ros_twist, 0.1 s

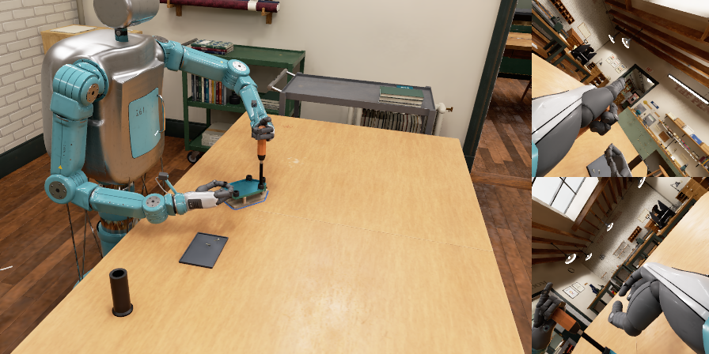R 472 -140 138, 43 89 14, 89 -44 6, 4, tips 18 33 107, 18 61 108, 6 43 74. L 497 -18 256, -43 -89 13, -90 42 -9, 0, tips 65 -95 80, 22 -36 63, 5 -33 60. Base. Camera 862 -1297 783, -21 87 -45, 97 25 4

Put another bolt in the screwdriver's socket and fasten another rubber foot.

right_twist: {linear: {x: 0.000, y: 0.000, z: 0.000}, angular: {x: 0.00, y: 0.00, z: 0.00}}
right_gripper: {position: 0.004}
right_thumb: {thumb_x: 0.000, thumb_y: 0.000, thumb_z: 0.000}
right_index: {index_x: 0.000, index_y: 0.000, index_z: 0.000}
right_middle: {middle_x: 0.000, middle_y: 0.000, middle_z: 0.000}
left_twist: {linear: {x: 0.000, y: 0.000, z: -0.020}, angular: {x: 0.00, y: 0.00, z: 0.00}}
left_gripper: {position: 0.000}
left_thumb: {thumb_x: 0.000, thumb_y: 0.000, thumb_z: 0.000}
left_index: {index_x: 0.000, index_y: 0.000, index_z: 0.000}
left_middle: {middle_x: 0.000, middle_y: 0.000, middle_z: 0.000}
cmd_vel: {linear: {x: 0.000, y: 0.000}, angular: {z: 0.00}}
